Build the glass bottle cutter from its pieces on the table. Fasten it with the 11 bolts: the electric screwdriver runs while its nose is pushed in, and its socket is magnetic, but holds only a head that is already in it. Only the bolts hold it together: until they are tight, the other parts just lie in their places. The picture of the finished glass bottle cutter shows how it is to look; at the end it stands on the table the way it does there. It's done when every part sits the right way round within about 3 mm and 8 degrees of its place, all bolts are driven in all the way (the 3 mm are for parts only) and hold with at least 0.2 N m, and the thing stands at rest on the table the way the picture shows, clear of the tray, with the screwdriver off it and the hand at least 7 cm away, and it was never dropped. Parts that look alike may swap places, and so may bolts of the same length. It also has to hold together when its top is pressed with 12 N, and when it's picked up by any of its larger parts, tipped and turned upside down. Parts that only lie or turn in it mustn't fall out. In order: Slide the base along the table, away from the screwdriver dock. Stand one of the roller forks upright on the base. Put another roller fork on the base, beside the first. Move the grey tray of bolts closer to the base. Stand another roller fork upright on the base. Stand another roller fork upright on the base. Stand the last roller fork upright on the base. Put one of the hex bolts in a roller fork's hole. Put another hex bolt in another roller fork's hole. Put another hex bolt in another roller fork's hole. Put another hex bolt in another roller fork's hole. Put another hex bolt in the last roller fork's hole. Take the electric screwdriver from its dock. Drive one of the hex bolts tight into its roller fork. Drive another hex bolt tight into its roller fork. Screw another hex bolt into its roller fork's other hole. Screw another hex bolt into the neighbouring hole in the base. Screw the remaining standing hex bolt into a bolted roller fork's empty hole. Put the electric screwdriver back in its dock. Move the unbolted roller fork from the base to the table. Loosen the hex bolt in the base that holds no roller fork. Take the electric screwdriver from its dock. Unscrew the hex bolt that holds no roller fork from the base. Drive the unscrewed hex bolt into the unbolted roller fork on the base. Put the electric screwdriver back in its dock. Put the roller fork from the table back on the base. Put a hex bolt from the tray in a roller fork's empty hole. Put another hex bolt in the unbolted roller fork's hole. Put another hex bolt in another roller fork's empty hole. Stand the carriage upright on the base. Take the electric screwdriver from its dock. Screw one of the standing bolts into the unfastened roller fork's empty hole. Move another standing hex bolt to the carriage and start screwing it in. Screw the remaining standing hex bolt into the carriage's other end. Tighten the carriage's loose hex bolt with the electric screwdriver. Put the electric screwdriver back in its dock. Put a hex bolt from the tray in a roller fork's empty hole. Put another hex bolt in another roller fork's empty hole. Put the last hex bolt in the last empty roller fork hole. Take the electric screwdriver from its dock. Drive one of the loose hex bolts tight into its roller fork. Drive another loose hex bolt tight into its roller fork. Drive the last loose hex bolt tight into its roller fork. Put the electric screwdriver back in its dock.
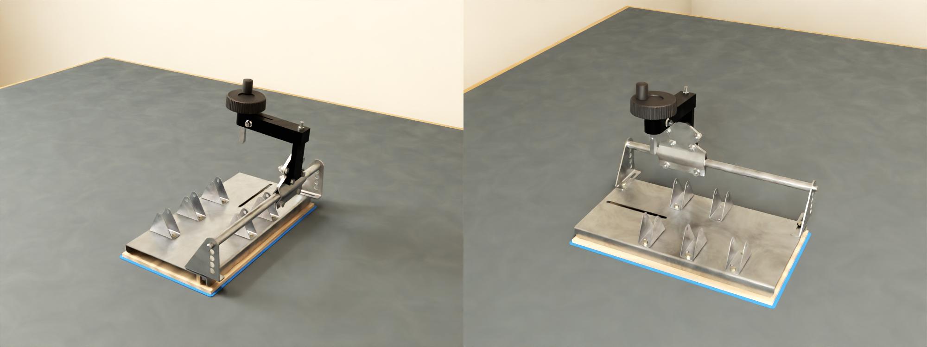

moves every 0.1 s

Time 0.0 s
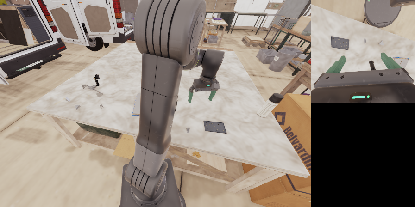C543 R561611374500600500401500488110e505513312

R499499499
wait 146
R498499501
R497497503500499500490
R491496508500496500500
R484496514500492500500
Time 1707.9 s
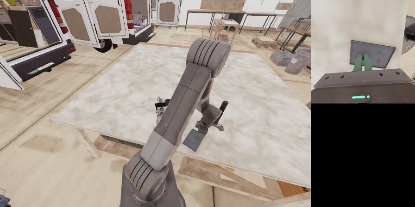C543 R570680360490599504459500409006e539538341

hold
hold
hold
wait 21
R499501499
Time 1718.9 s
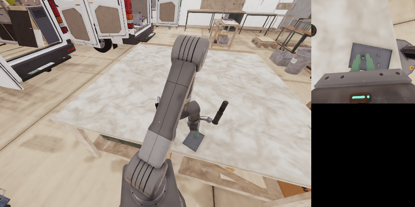C543 R570678360535592483460499408016e526538349

R500500501493500480500
R499500501493499481500
R498500501493499481500
R498501501494500484500
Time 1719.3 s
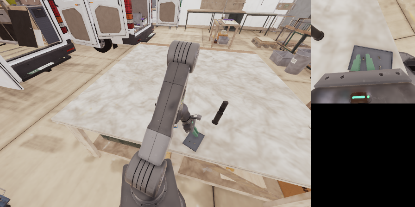C543 R569678361559576475461500408016e523545358

R498504501495500488500
R499506500496500492500
R499506499
R499504499
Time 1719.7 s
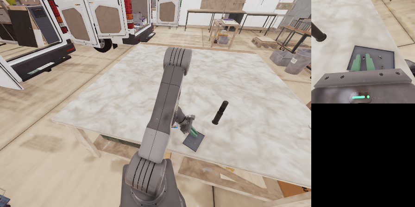C543 R569680361568567471461500408016e521552365

hold
hold
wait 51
R499499499500500500497
R500501498500499500500
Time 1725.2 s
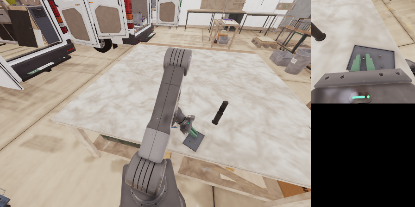C543 R569681361568567471461500408016e521552366

R501503498500498500500
R502505498500496500500
R502506498501495500500
R502505498501496500500
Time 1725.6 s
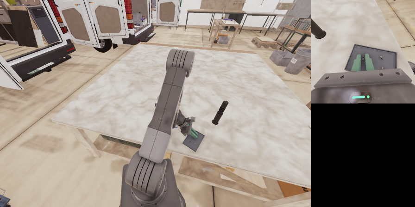C543 R570683361570567474465500406013e524554366

R501503498
R500502499
R499502499500500500503
R499502499500500500503
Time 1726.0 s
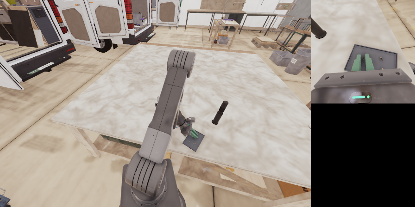C543 R570683361570567475467500406013e525554366

R500502499500500500503
R500502499500500500503
R500502499500500501497
hold
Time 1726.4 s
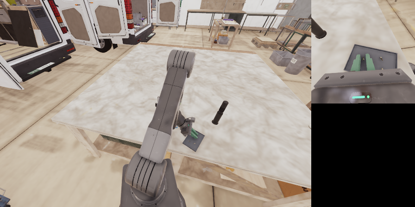C543 R570683361570567475467500406016e525554366

hold
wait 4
R500502500500500500503
R500502500500500500503
R499502499500500501503
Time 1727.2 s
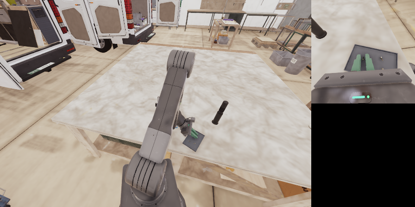C543 R570683361571566475467500406016e525554366

R499502499500500501497
hold
hold
hold
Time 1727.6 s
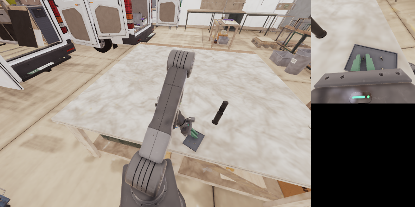C543 R570683361571566475467500406013e525554366

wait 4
R500501499
R500500499500500501503
R500498499500500501527
R500494500
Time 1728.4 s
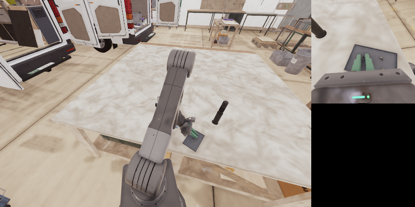C543 R570683361570567475467500406013e525554366

R499490500
R499488499
R499489499
R500492499
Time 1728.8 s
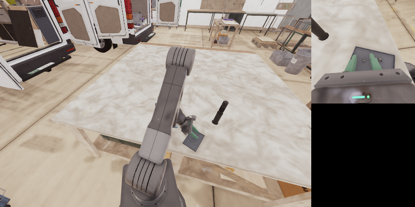C543 R570679361570567475467499406040e523550363

R500495500
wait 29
R499499499
hold
hold
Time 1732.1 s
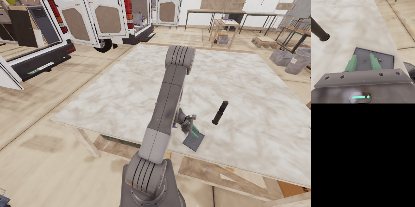C543 R570678361570567475467499406040e523549362

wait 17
R499499499501501499500
R499498499
R499498498500502500497
R499500498500503500500
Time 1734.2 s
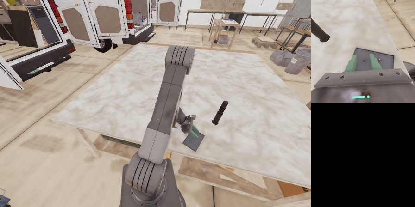C543 R570677361570567475466500406040e522549362

R499503499500504500500
R498506499500504500500
R498506499500503500497
R499505499500502500500
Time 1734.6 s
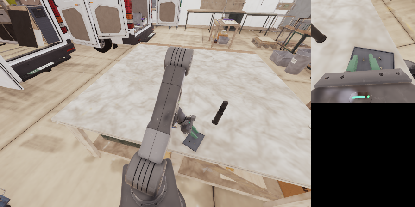C543 R570679360568567471461500408034e522551365

R500503499500501500497
hold
R500500499500500500497
R499499499
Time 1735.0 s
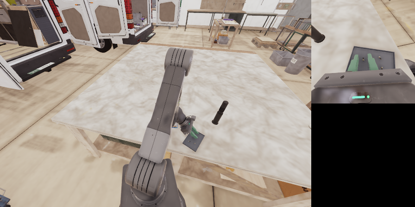C543 R570681360568567470460500409028e522552365

R499499499500500500497
hold
R500499499500500500497
hold
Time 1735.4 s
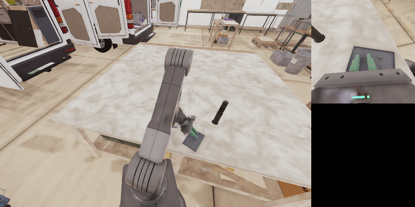C543 R570681360568567470460500408022e522552365

R499499499501500500497
hold
R499500499500500499497
hold
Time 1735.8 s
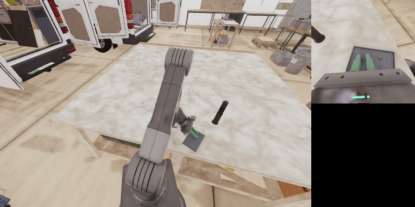C543 R570681360568567470460500409016e522552365

hold
hold
hold
hold
R500499499
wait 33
R499500499500499500497
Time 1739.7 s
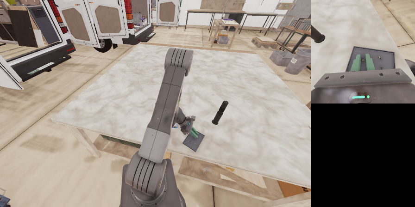C543 R570681360568567470460500408016e522552365

R500502499500498500500
R500505499500498500500
R499507500500497500500
R498506500
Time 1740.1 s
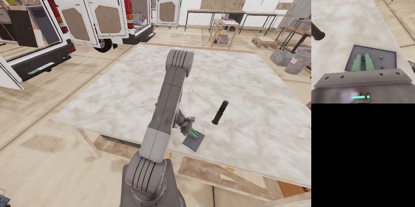C543 R570683360569567472463500407013e524554366

R498504499
R499503499
R499503499500500501503
R500503499500500501503
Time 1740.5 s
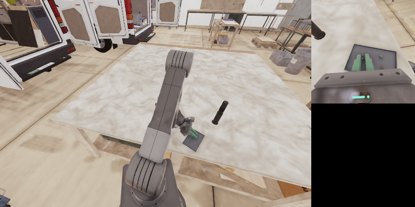C543 R570683361570566473464500407013e524555367

R500503499501500501503
R500503499501500501503
R500503499500500501497
hold
hold
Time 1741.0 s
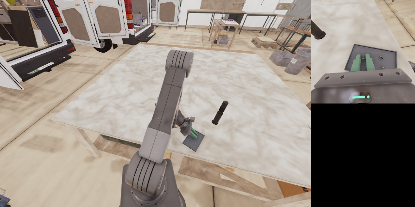C543 R570683361570566473464500407016e524555367

hold
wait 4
R500503498500500501503
R500503498500500501503
R500503499501500501503
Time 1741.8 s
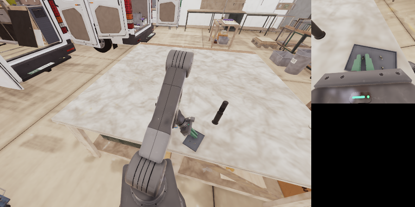C543 R570683361570566473464500407014e524555367

R499503499501500501503
R499503499500500501497
hold
hold
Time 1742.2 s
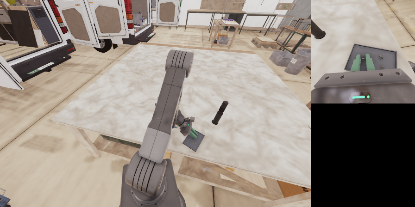C543 R569683361570566473464500407016e524554367

hold
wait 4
R500503498500500500503
hold
hold
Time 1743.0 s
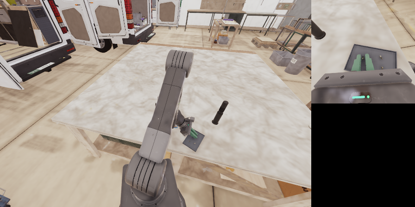C543 R570683361570566473464500407013e524555367

R500501499501500501527
R500498498
R501494497
R500490498
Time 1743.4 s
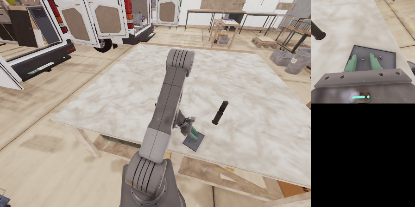C543 R570682360570567473464500407040e524553366

R499488499
R499489500
R500491500
hold
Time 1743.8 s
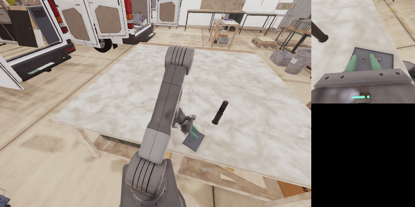C543 R570678360570567474464501407040e522550363

hold
hold
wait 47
R499499499500501500500
R499498499500501500497
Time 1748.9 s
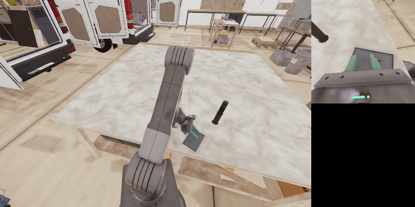C543 R570678360569567473464500407040e522549363

R500500500500501500500
R500503499500502500500
R499505499
R499505499500501500500
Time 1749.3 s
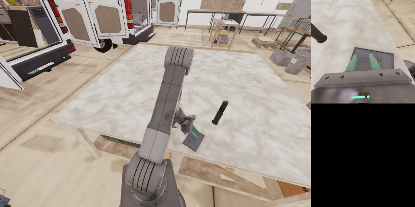C543 R570679360569567472462500408037e522551364

R499503499500501500497
hold
R499500499500500500497
hold
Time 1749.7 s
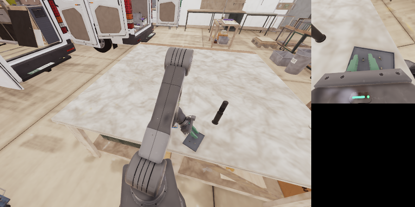C543 R570680360569567471461500408031e522552365

R499499499500500500497
hold
R500499499500500500497
hold
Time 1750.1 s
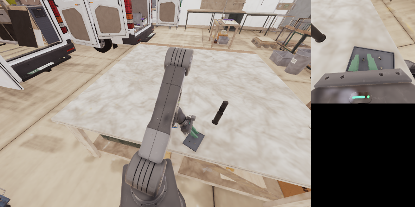C543 R570680360568567471461500408025e522551365

R500500499500500500497
hold
R499499500500500500497
hold
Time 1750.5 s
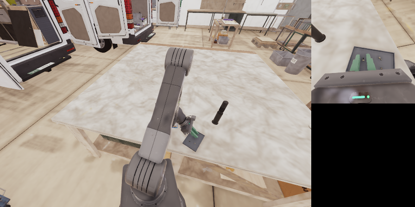C543 R570680360568567471461500408019e522552365

R499499499501500500497
hold
hold
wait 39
R499499499500500500497
